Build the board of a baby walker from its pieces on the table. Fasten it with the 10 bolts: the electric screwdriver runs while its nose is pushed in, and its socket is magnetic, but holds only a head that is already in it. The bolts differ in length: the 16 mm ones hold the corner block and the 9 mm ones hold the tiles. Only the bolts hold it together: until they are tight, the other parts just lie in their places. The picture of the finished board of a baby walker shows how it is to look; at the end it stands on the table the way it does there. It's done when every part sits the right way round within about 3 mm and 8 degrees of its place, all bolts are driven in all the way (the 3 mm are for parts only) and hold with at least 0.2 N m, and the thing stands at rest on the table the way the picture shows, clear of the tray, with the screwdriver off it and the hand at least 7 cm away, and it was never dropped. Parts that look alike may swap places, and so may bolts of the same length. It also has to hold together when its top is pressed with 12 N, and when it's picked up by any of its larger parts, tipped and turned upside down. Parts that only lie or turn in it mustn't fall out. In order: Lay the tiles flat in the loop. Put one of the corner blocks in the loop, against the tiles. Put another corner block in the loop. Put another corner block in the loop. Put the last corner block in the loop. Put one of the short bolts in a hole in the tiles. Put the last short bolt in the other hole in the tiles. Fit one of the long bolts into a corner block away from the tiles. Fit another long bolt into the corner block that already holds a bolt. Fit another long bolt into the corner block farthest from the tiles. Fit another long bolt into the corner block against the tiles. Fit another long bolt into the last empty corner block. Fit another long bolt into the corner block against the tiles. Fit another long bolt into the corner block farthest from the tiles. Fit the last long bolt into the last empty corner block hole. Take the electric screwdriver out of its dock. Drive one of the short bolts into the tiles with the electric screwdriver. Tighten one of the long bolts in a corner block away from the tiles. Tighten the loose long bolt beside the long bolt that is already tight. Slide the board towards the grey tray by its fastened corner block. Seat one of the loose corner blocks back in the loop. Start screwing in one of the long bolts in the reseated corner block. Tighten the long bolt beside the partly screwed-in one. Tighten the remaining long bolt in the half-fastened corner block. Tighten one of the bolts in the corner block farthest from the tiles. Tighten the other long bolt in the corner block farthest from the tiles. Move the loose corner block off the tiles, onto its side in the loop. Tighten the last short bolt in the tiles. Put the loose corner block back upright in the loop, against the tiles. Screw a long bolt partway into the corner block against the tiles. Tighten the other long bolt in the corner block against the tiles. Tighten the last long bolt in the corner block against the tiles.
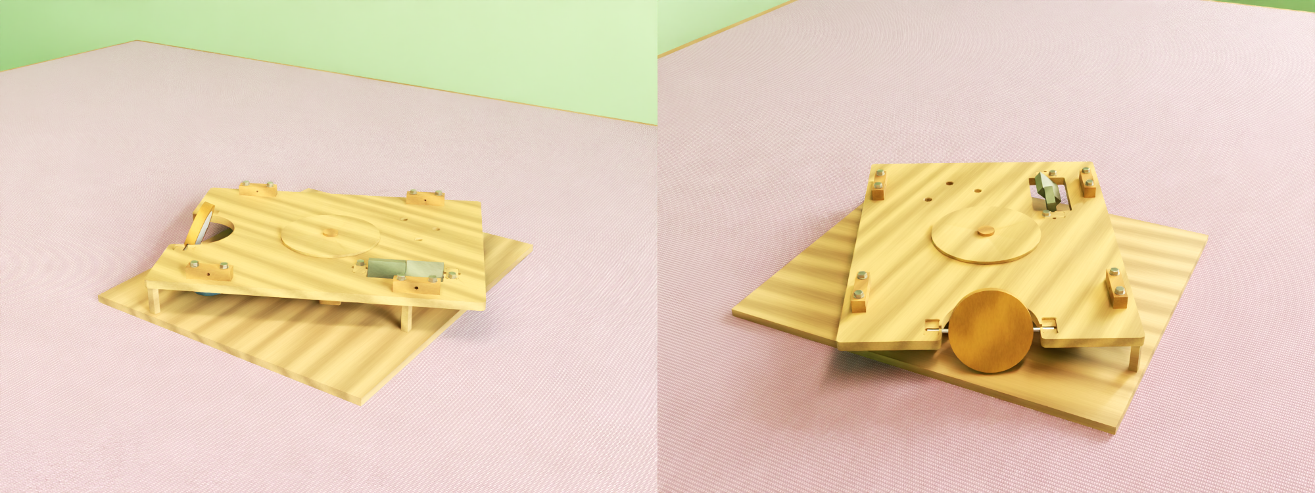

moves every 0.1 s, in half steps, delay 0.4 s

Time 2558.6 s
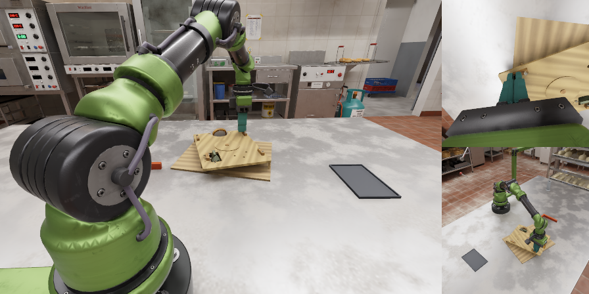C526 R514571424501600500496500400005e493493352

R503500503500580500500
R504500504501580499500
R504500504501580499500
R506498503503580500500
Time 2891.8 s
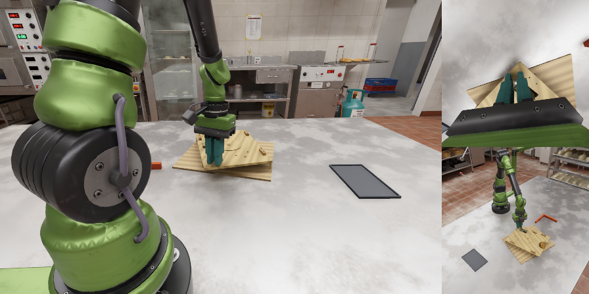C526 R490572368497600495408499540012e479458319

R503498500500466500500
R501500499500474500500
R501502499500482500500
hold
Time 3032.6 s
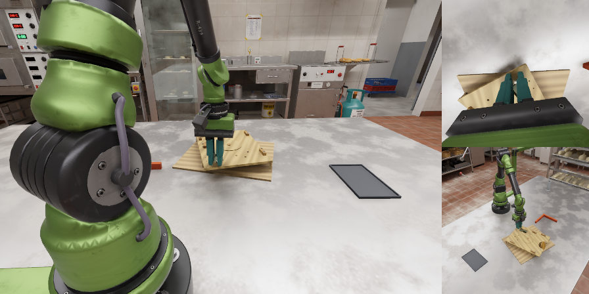C526 R491573368500600499400500510013e477457318

hold
hold
hold
hold
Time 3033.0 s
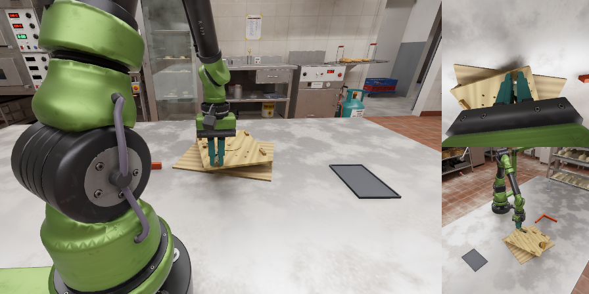C526 R491573368500600499400500493013e478457318

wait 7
R500500500500500500497
hold
hold
R500500500500500500497
hold
R500500500500500500497
hold
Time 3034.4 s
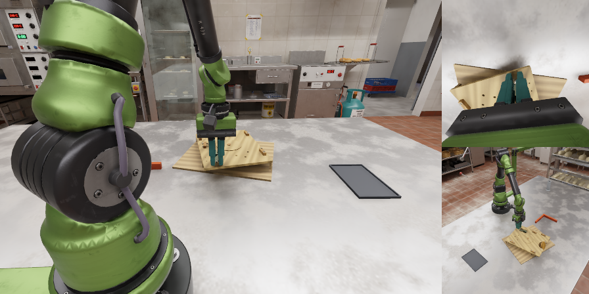C526 R491573368500600500400500493010e478457318

hold
R500500500500500500506
hold
hold
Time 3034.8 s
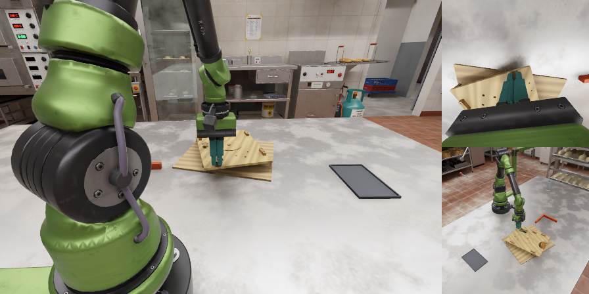C526 R491573368500600500400500493005e478457318

hold
hold
hold
hold
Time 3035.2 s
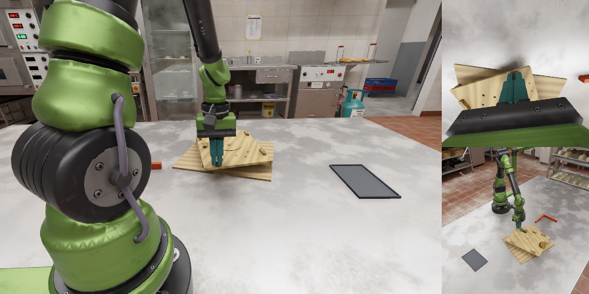C526 R491572368500600500400500493005e478457318

hold
hold
hold
hold
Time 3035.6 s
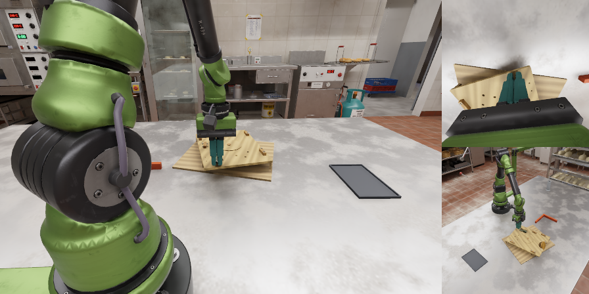C526 R491572368500600500400500493005e478457318

hold
R500502500
R500502500500502500500
R499502501500508500500
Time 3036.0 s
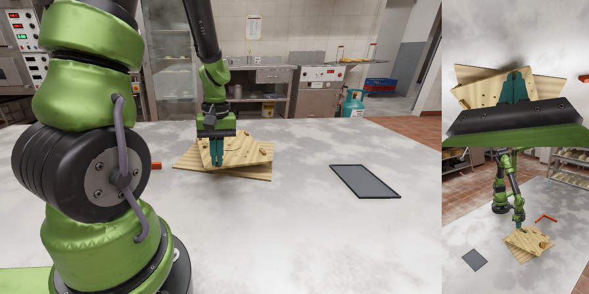C526 R491572368500600500400500493005e478457318

R499502501500516500500
R499502501500524500500
R497502500500530500500
R496502502500532500500
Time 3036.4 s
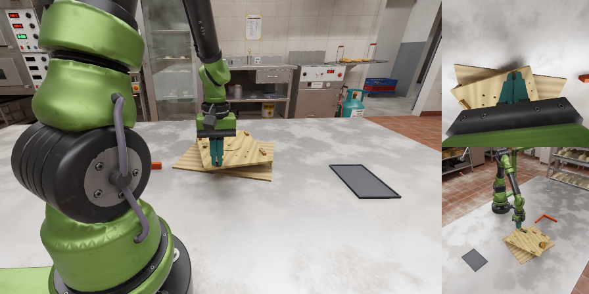C526 R491573368500600500400500494005e478457318

R496502502500532500500
R497502500501532501500
R497502500501532501500e503500500
R497502500500532500500
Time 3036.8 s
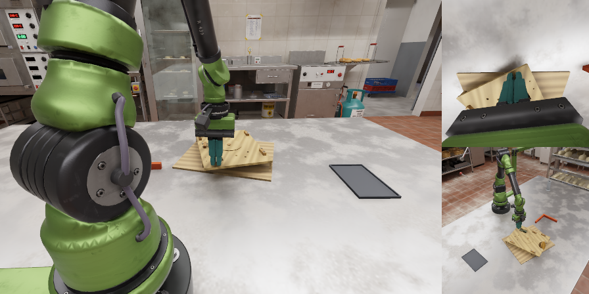C526 R491573368500600499401500512005e477457318

R497500500499532499500
R497502500500532500500
R497502500500532500500
R497502500500530500500
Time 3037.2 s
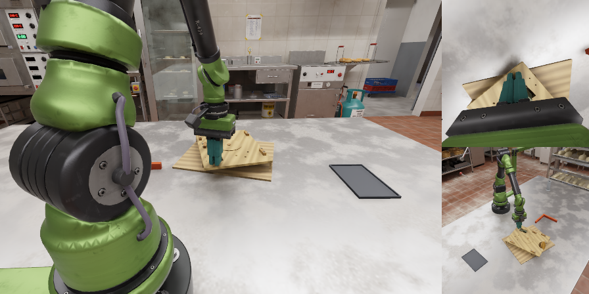C526 R490573368499600500406499535005e476457318

R499502501499530501500
R499502501499532501500
R499502501500532500500
R499502501500532500500
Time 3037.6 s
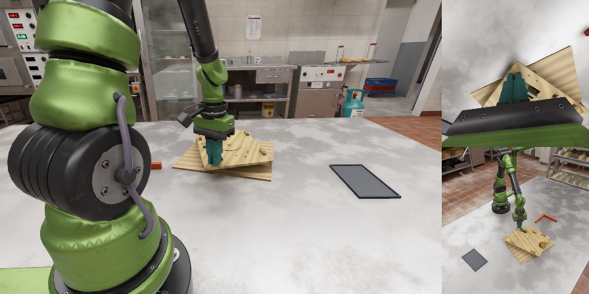C526 R490573368500600500417500556005e475457318

R499502501500530500500
R499502501500530500500
R499502501500532500500
R499502501500532500500
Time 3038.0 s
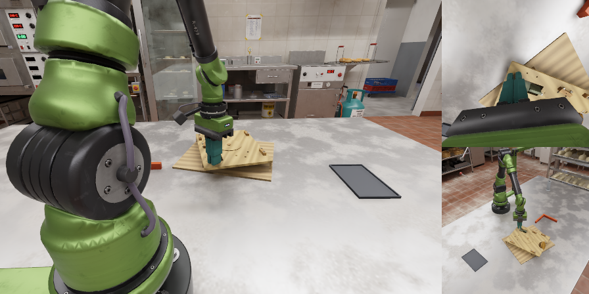C526 R490573368500600500432500573005e474457319

R497502500500532500500
R499502501500530500500
R499502501499528501500
R499502501499522501500
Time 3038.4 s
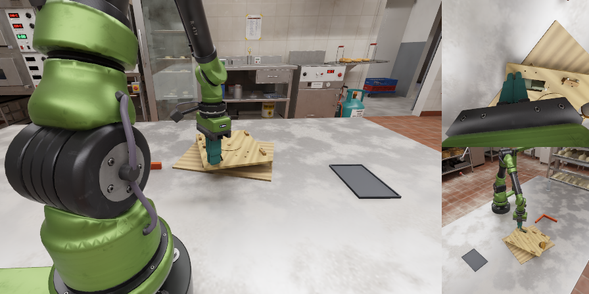C526 R489573369500600500451500587005e473457320

R499502501500514500500
R500502500500506500500
hold
hold
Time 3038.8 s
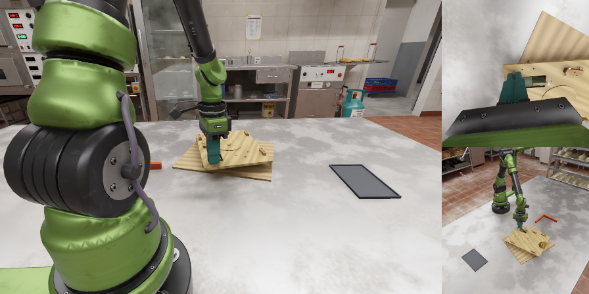C526 R489573369499600500471500596005e472457320

hold
R500502500500500500515
R500502500500500500508
hold
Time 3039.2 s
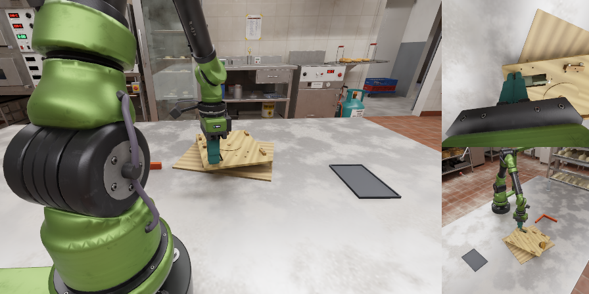C526 R489573369500600500475500597005e472457320

hold
hold
R500500500500494500500
R500498500500486500500
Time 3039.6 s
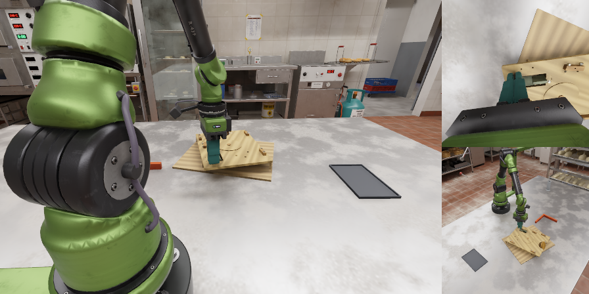C526 R489573369500600500476500597005e472457320

R501498499500476500500
R500498497500468500500
R500500497500464500500
R501500499500462500500
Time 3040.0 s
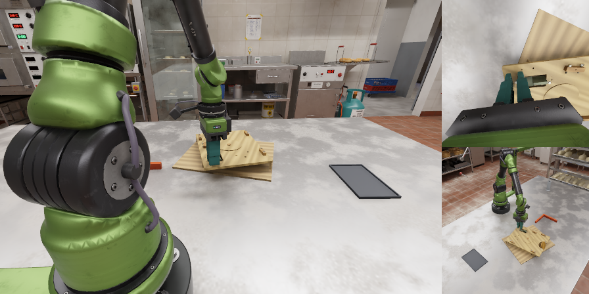C526 R489573369500600500473500596013e472457321

R503500497500462500500
R503500497500462500500
R503500497500462500500
R503500497500462500500
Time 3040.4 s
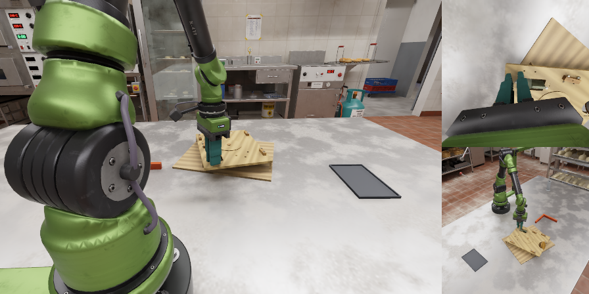C526 R489573369500600500451500587013e472457320

R501500499500462500500
R501500499500462500500
R501500499500464500500
R501500499500464500500
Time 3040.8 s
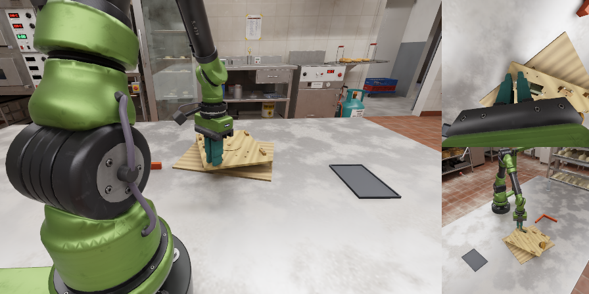C526 R490573368500600500429500570013e474457319

R503500500500462500500
R503500500500462500500
R501500499500464500500
R501500499500464500500
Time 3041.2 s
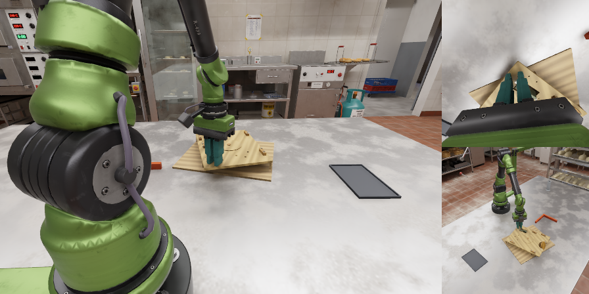C526 R490573368500600500412500548013e475457319

R504500498500462500500
R506500500500462500500
R503500500500468500500
R501500501500476500500
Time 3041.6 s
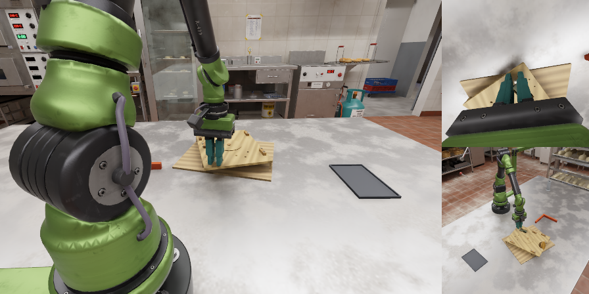C526 R490573368500600500402500522013e476457318

R501502499500486500500
hold
R500500500
hold
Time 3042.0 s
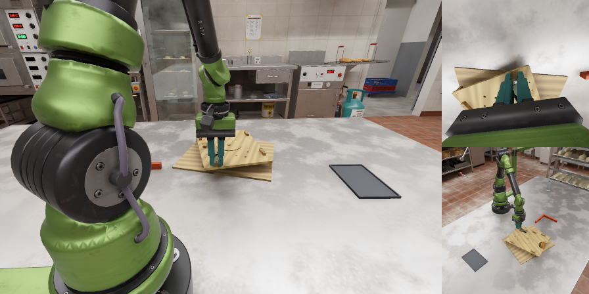C526 R491573368500600500400500496013e478457318

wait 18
R501498499
hold
hold
hold
hold
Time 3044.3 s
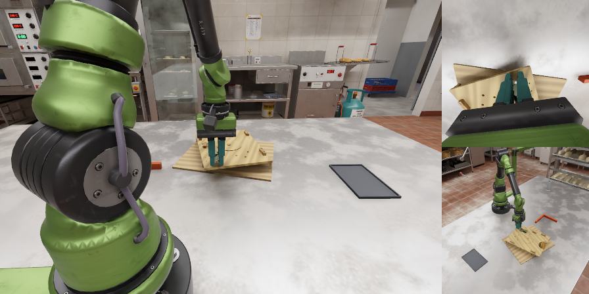C526 R491573368500600500400500492013e478457318

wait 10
R500502500
hold
hold
hold
hold
hold
hold
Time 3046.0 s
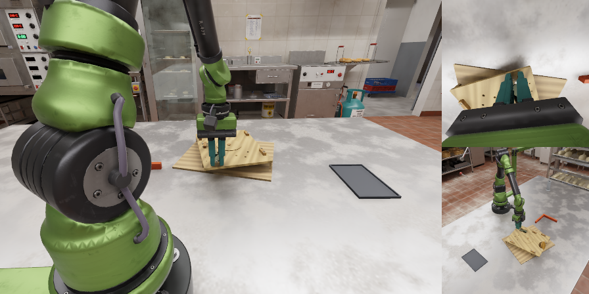C526 R491573367500600500400500492013e478457318

R500500500500500500497
hold
hold
R500500500500500500497
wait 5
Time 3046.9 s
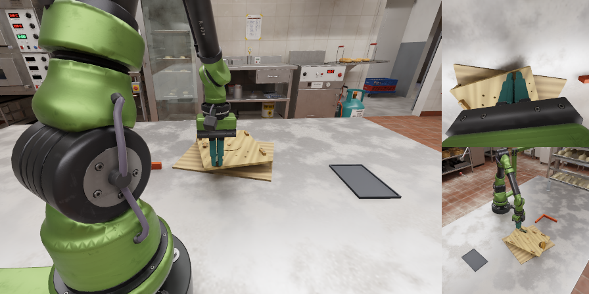C526 R491573367500600500400499492006e478457318

hold
hold
hold
R500500500500500500505
